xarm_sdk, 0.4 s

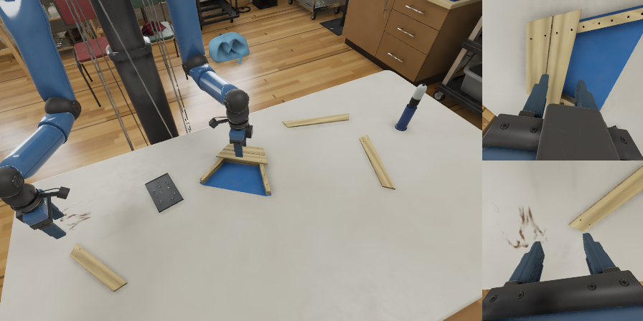R 477 -360 112, 0 1 -100, 99 12 0, 62. L 402 270 88, -1 1 -100, 81 -58 -2, 44. Base. Camera 1053 51 832, -61 20 -76, 38 92 -6
right.set_servo_cartesian([477.3, -360.3, 111.9, -180.0, -0.5, 96.6])
right.set_gripper_position(563)
left.set_servo_cartesian([401.9, 269.7, 88.4, -179.1, 0.2, 54.5])
left.set_gripper_position(399)
base.move(0.0, 0.0, 0.0)

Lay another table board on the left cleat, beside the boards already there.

right.set_servo_cartesian([504.9, -348.5, 106.7, -179.9, -0.4, 122.8])
left.set_servo_cartesian([403.7, 269.0, 91.2, -179.8, 0.5, 54.5])
base.move(0.0, -0.2, 0.0)
